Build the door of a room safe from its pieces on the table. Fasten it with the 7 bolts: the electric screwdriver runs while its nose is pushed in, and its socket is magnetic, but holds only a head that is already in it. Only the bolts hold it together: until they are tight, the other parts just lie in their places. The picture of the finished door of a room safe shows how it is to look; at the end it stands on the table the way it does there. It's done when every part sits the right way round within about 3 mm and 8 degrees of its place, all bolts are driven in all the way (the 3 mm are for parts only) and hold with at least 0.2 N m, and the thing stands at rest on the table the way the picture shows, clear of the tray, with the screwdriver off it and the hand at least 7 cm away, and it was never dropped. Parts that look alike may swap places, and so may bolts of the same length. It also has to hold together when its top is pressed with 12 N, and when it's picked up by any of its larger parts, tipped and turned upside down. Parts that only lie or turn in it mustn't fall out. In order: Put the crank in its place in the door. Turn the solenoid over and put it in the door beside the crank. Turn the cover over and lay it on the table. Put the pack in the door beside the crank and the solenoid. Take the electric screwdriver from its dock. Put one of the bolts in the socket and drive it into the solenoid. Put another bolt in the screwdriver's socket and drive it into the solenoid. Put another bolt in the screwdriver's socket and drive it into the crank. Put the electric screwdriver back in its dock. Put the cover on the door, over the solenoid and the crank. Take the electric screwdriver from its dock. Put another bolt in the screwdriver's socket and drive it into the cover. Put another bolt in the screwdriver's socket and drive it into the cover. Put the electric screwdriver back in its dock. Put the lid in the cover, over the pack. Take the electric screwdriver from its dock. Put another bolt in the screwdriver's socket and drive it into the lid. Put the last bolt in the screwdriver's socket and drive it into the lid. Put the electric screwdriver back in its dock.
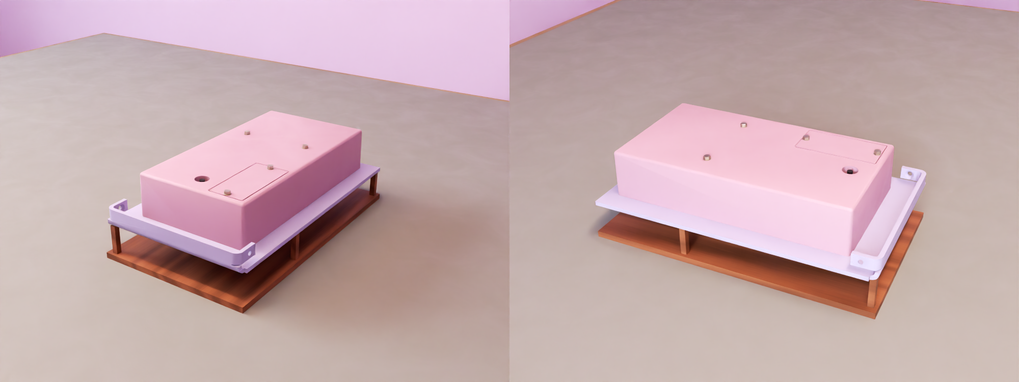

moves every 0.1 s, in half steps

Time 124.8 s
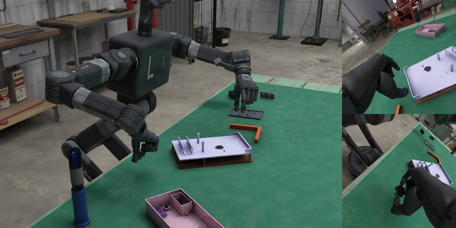C521 R474658570494600506546498589023t516521606i517573607m506544564r490542558l479541552e407600582 L567634619487592463474533591033t515487625i515421625m506456574r490460566l479461559e577620731

R597440523518554524500 L549462534454452533500t500491500i500505500
R599448522521558527500 L549464536454452533500t500492500i500505500
R597456521523560527500 L550464535455454532500t500500499i500504500
R597462521525562529500 L553464532455454532500t501496499i501510499m500500498r500499498l500500499
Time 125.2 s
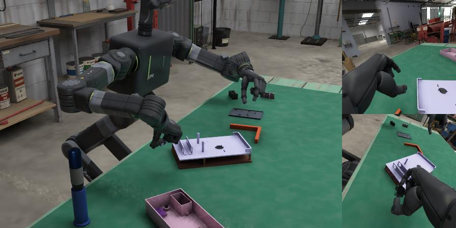C521 R493649575481595525577498564023t516521606i517573607m506544564r490542558l479541552e418606577 L577627625486573433439547564023t515480624i515428625m506456574r490460566l479461559e575633744

R597464523528560529500 L550468521460458527500t501491498i501514497m500500497r500500497l501500497
R596466522529558530500 L545478507467466523500t501488498i501513497m500500497r500500497
R593470519532556530500e563512487 L534492489477474516500t499500501i499494501m500500502r500500502l500500501
R589476518535556530500 L519510474486484511500m500500502r500500502l500500502
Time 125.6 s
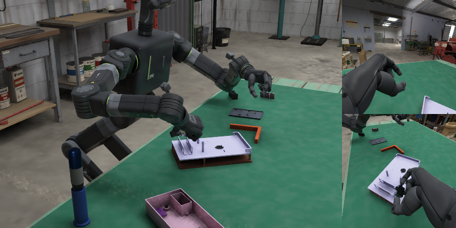C521 R510643579477585548593505535023t516521606i517573607m506544564r490542558l479541552e431610574 L585623626492557418422548541009t516471623i516439623m507457572r490460564l479461557e569646744

R584482519536554532500 L504520466491492505500i499490502
R584484524537552533500 L495520469496496501500m500500501r500500501l500500501
R584486527540550533500 L495512480t500501500
R586486526543550533500
